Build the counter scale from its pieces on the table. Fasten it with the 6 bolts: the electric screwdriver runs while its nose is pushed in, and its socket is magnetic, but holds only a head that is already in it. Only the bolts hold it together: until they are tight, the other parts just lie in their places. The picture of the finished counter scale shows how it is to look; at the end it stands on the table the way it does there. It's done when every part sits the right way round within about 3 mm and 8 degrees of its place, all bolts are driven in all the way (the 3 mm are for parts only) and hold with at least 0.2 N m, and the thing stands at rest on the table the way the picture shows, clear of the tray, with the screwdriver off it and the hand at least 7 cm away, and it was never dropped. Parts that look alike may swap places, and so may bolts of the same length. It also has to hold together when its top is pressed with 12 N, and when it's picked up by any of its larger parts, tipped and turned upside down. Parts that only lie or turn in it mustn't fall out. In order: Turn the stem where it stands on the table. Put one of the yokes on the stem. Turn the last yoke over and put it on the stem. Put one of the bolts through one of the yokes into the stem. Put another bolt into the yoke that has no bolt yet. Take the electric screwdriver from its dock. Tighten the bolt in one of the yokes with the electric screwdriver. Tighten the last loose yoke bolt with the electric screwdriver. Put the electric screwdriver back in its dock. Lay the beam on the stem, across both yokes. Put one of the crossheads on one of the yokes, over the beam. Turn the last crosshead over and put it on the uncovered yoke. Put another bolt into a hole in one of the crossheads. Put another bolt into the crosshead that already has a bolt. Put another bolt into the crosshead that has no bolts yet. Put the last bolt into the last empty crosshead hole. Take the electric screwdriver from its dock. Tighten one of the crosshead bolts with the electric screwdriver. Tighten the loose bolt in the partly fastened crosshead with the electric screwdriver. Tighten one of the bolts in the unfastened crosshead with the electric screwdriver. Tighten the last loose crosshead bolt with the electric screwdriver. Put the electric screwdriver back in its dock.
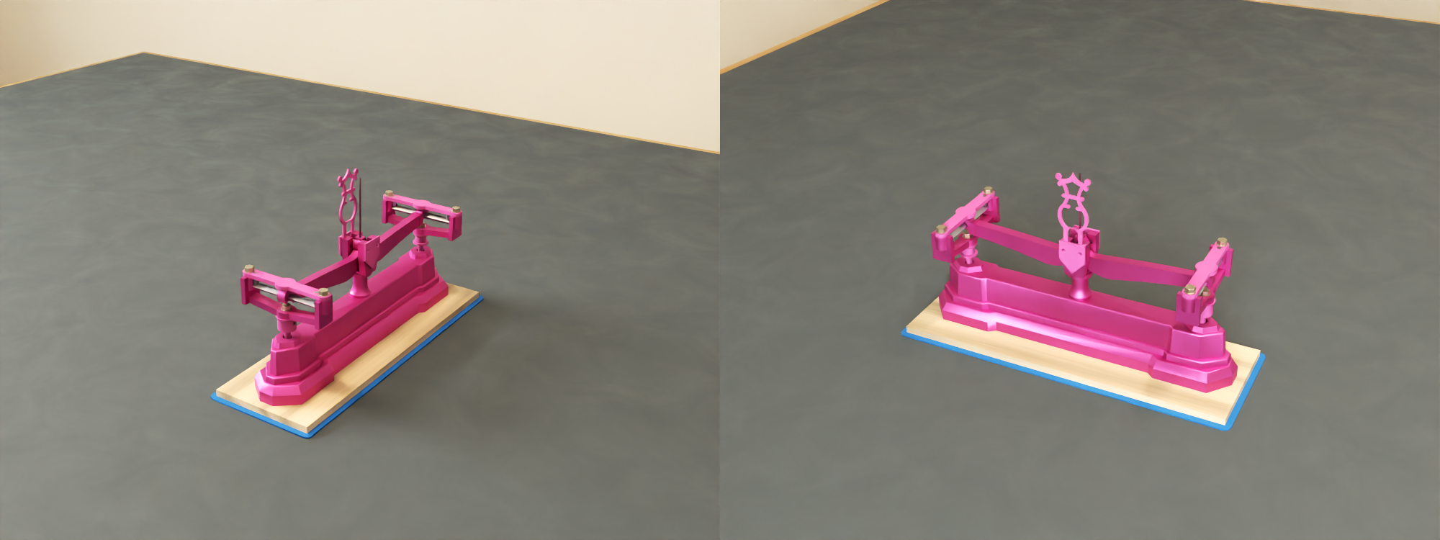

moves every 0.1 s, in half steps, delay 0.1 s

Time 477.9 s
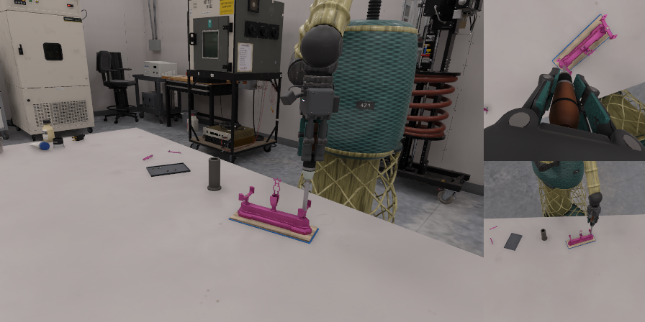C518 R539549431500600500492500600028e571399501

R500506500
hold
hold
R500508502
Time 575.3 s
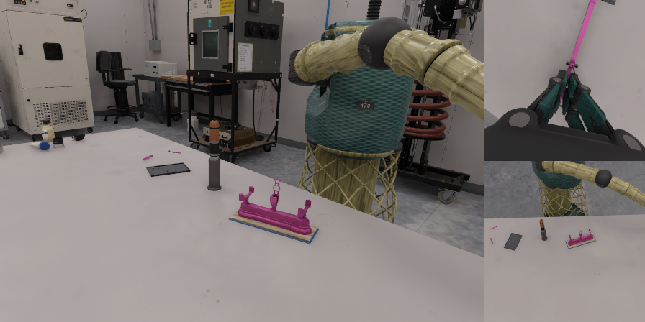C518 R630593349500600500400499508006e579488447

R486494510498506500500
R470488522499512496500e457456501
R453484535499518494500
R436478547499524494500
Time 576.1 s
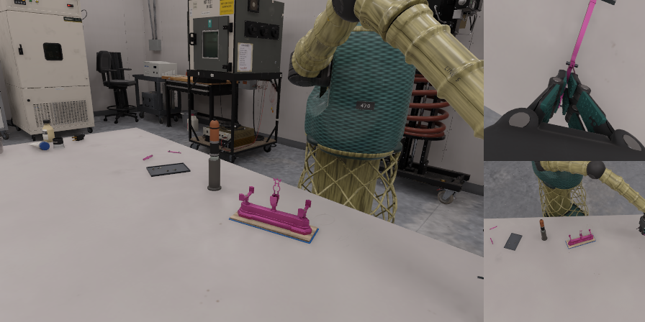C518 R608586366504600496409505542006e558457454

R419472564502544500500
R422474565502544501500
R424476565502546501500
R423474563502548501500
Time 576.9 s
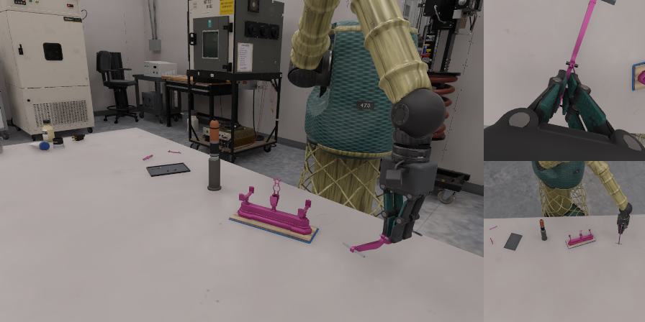C518 R573575394501600496458504591006e549426471

R423480563500546502500e491454539
R424480565500546502500
R423482563502546501500
R421486561502546501500
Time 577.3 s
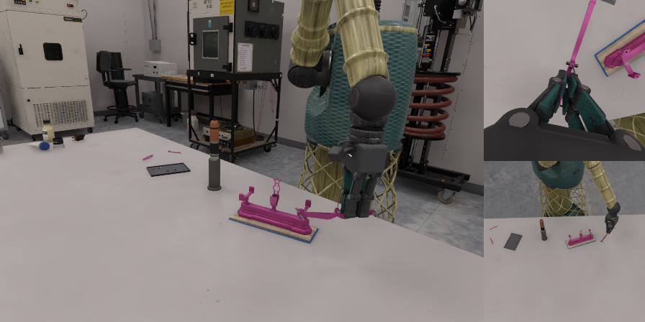C518 R556571408499600496492504600006e547416480

R421488563500544502500e480468534
R424490565500542500500
R424494567502542500500
R434502564502540500500
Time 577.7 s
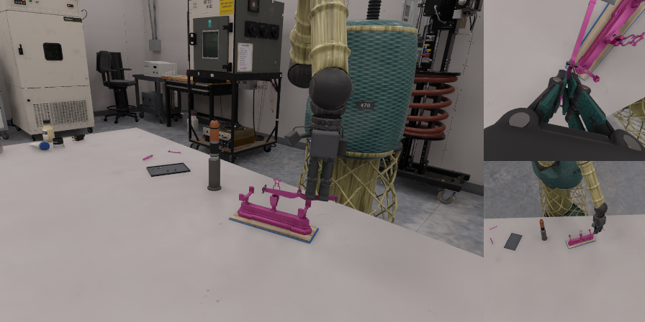C518 R538570423498600497526503597006e541410488

R447512559502534500500
R462520547502524500500
R479524532502514500500
R491520521500508500500
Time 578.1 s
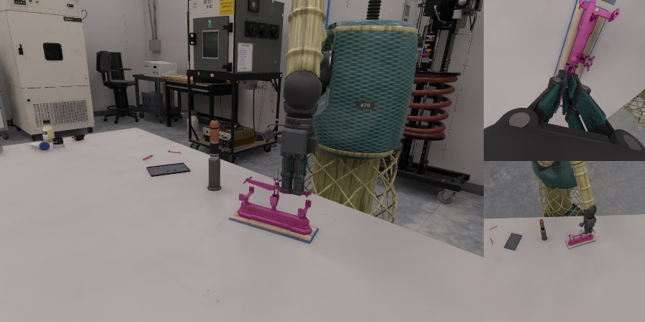C518 R530574433499600498544502590006e538409489

R499512513
R501506506
hold
hold
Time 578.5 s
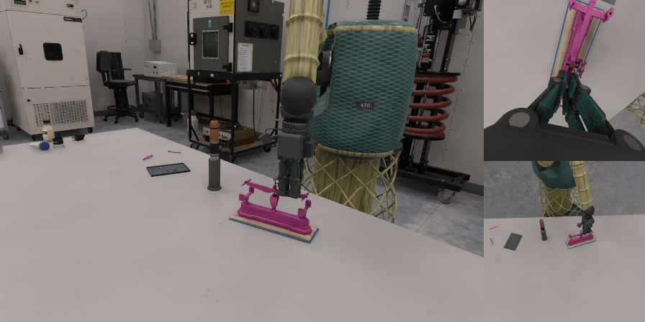C518 R529576435499600498546502589006e538410488

hold
hold
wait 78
R500500502502500500500
R503500503
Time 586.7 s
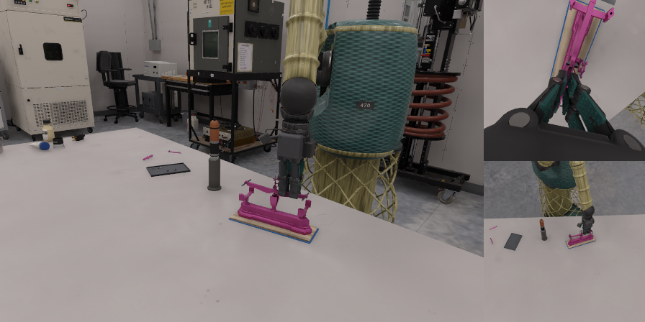C518 R529576435499600498545502589006e538410488

R503502503504500499500
R503504503506500499500
R500506502505500497500
R500506502
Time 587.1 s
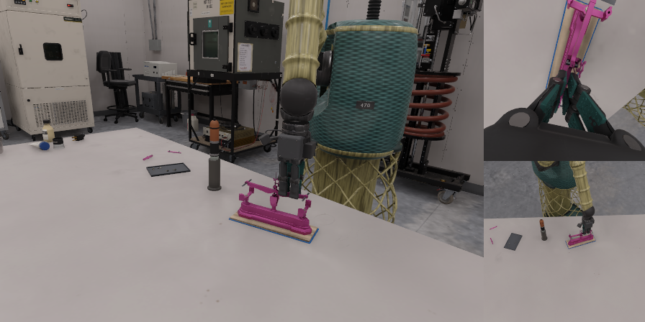C518 R530576435500600501546499589006e536411487

hold
hold
hold
hold
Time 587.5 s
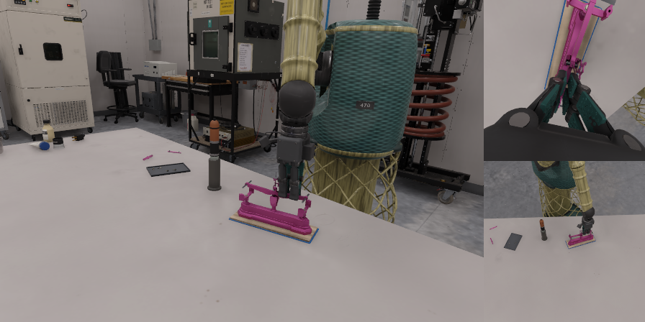C518 R530577435501600502546498589006e536412487

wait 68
R500500502
hold
R500500500
R500502500
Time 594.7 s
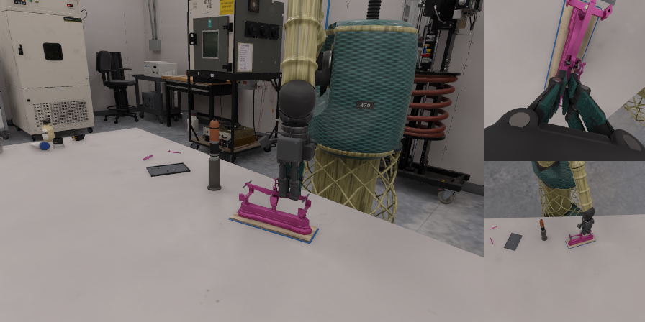C518 R530577435501600502546498589006e536412487

R500504500
R500506500
R502506501
R502508501
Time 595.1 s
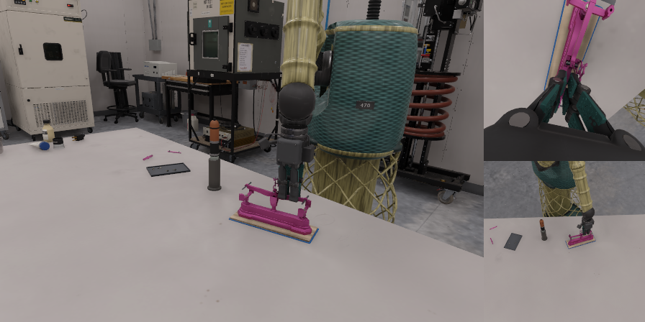C518 R530579436501600502546498589006e535413486

R500508502
R500508502
R500510502
R499510502
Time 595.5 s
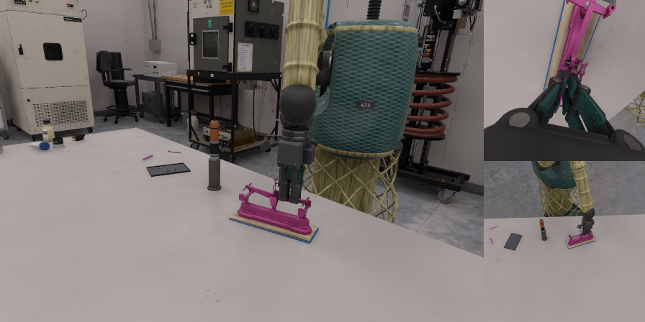C518 R530580436501600502545498589006e536414485

hold
R500500500
hold
R500502498
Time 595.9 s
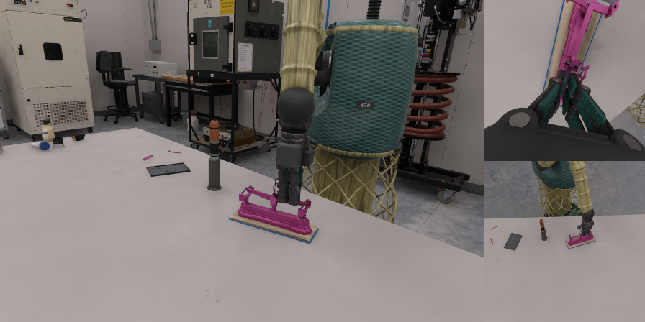C518 R530581436501600502545498589006e535414485

R500502498499500502500
R500502500497500503500
R502502500497500503500
R500502500496500501500
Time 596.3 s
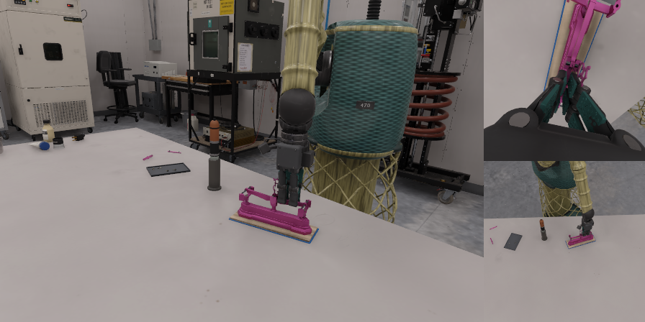C518 R530582436500600500545500589006e537414484

R500504500
hold
R500502502500500502500
R500502502
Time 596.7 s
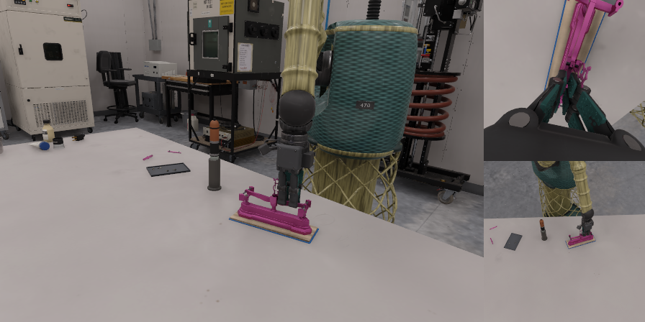C518 R530582436499600499545501589006e537414484

R500504502
hold
R500502500
hold
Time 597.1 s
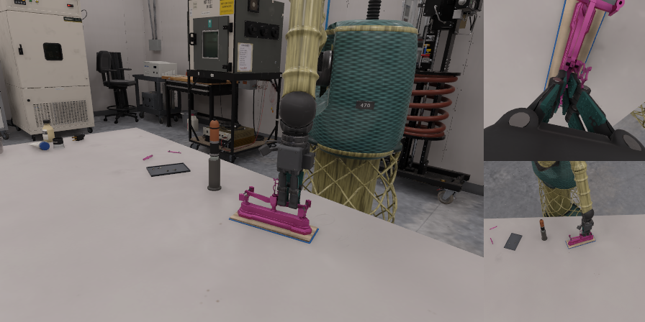C518 R530583436499600499545501589006e538415483

hold
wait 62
R500500502500500500514
R500500502500500500508
hold
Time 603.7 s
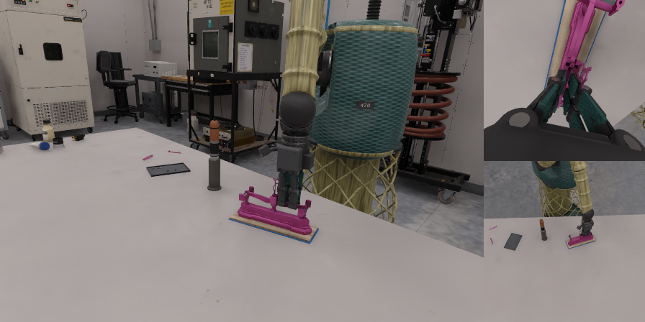C518 R530583436499600499545501589021e538415483

hold
hold
hold
hold
R500496500
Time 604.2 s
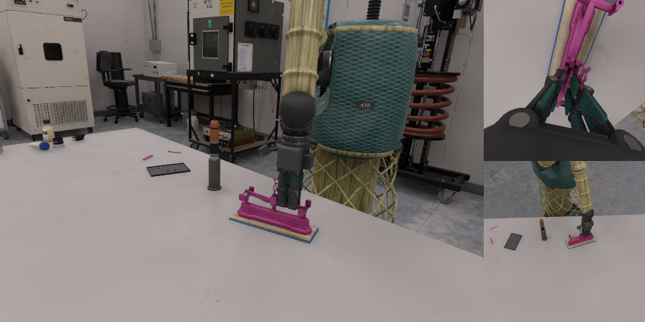C518 R530583436499600499545501589014e538415483

R500494500
R500488500
R500482500
R500474500
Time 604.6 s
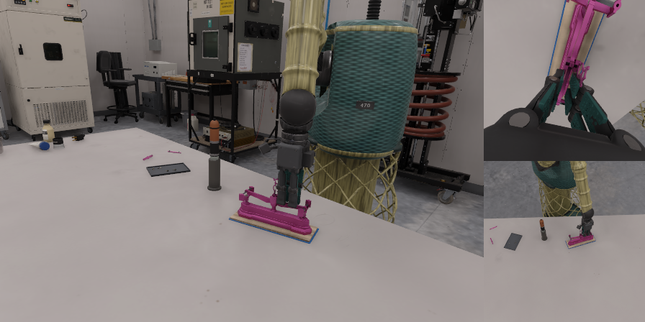C518 R530581436499600499545501589014e538413485

R502470500
R502476500
R500486500e491492513
hold
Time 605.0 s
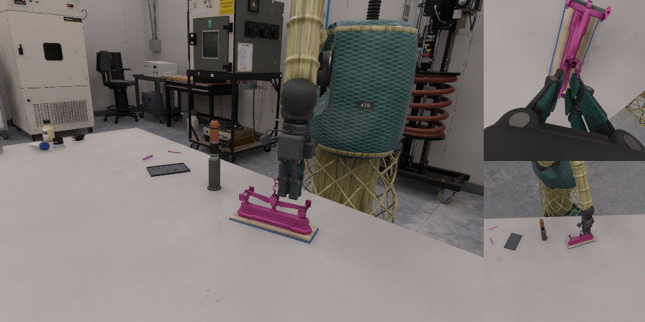C518 R530576436499600499546501589014e538410488

hold
R502498500
R502498500
hold
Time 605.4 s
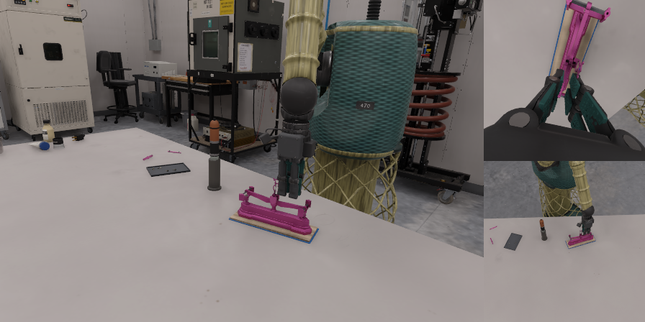C518 R530576436499600499545501589014e537410489

hold
hold
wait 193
R500498500
R500492500
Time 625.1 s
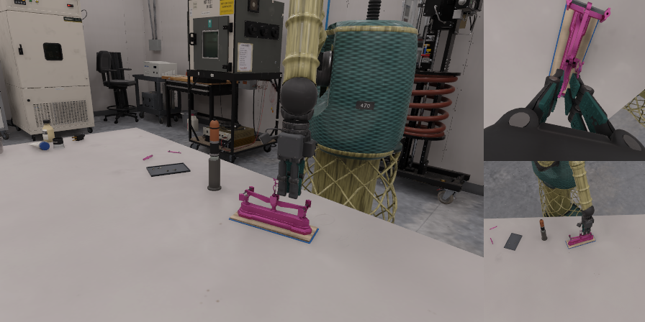C518 R529576436499600499545501589014e537410489

R502482500
R502470501
R499458502
R489450507
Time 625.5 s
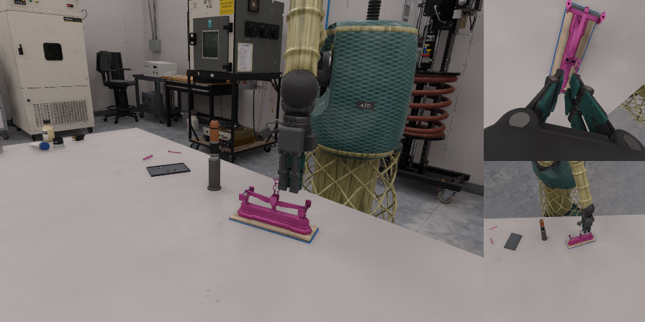C518 R529569436499600499545501589014e538406494

R475452515500498502500
R453458524
R434468533500496502500
R422478541501494504500
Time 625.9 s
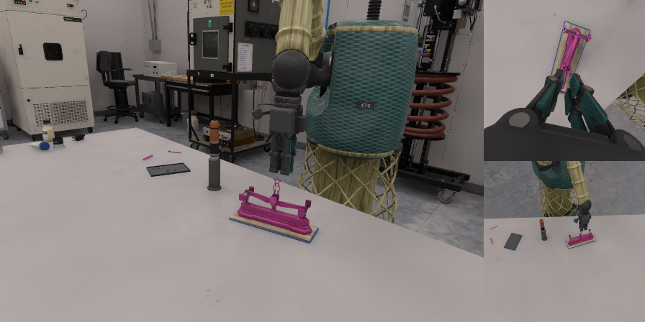C518 R520560441498600499544502590014e534400503

R414484544501494506500e457486536
R413488549501494506500
R412490553499494504500
R412492553497492505500
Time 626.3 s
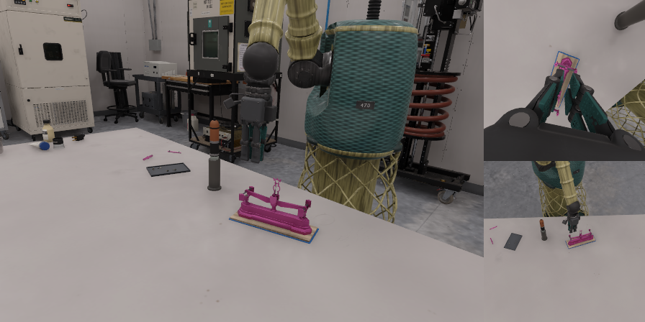C518 R500557451495600498539503592014e523397512

R415494555497490505500
R413496557495490505500e450494548
R413498557494490508500
R414498559492490508500
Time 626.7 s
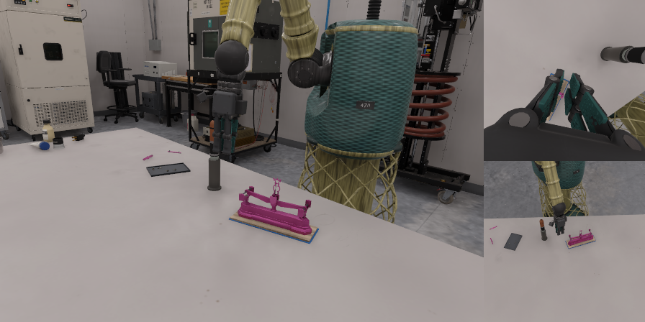C518 R481556463492599494532509594014e511395523

R418500560492488508508e450498556
R419502562492488508500
R421506563490488509514
R423510563488488511500
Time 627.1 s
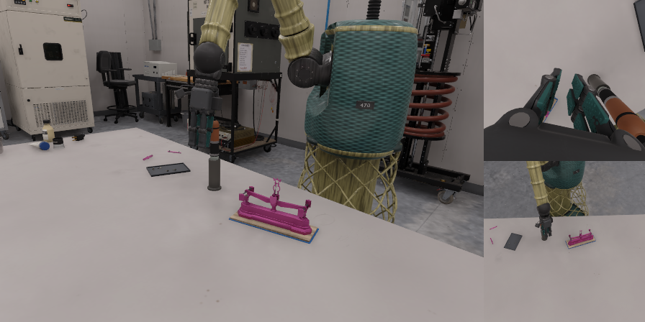C518 R463557477488598485522517596030e499395536

R422510565487488514506
R424512567487488516500
R425512569486488518507
R429516570486490518500
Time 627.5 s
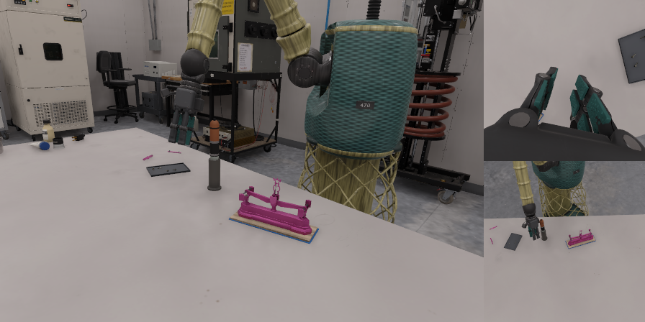C518 R446560492480594473511529595045e490397547

R433518571486490520508
R436522572487492524500e486514479
R441524575488494528509
R443528578491494529500
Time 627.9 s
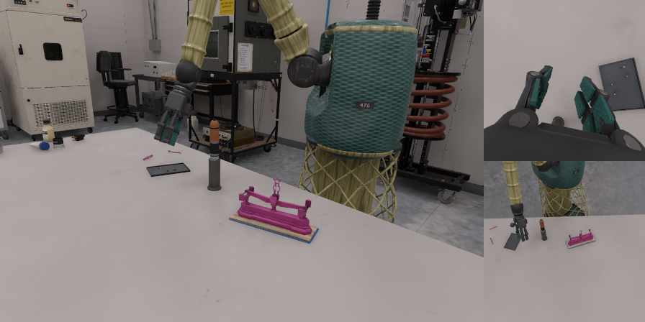C518 R431565507468587462499540592065e485401547

R444532582491498531508
R447534586494502533500
R450536589498504533504
R458536587504510534500
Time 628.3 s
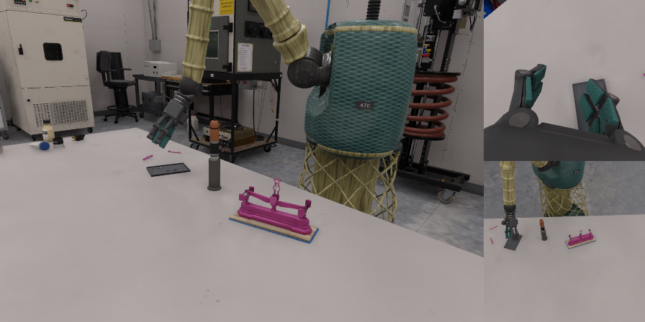C518 R420572526449575458489542590079e475412535

R462538588508516533500
R466540587516520529500
R469542588523526525500
R468542586530532519500
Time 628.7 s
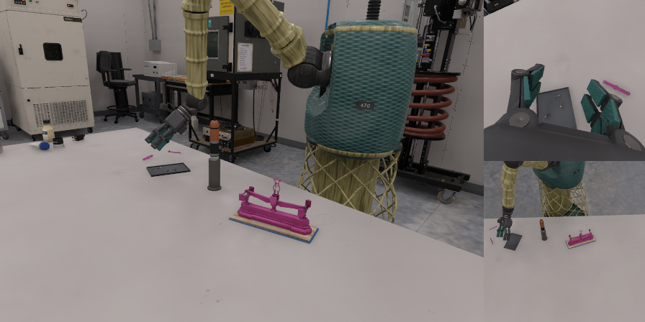C518 R412581546429566475494530595078e465430520

R467540583532538511500
R461538576534540504500
R460534564531538498500
R468528545523532494500
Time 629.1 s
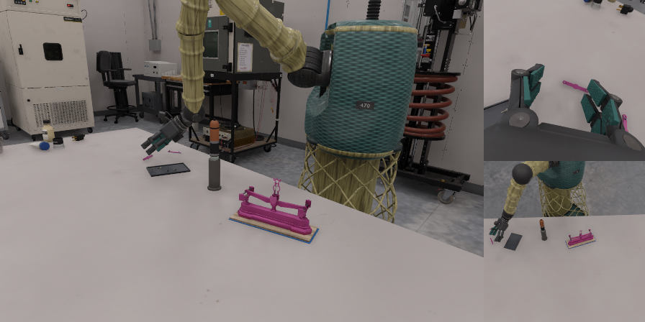C518 R403590562425565510520507598078e466447502

R476520529516522496500
R485514512508510498500
R493510504
R499506502
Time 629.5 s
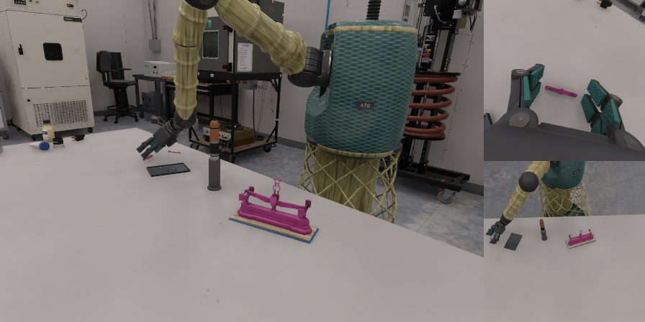C518 R399594567428566522529500596078e466453497

R500502500500502500500
hold
hold
hold
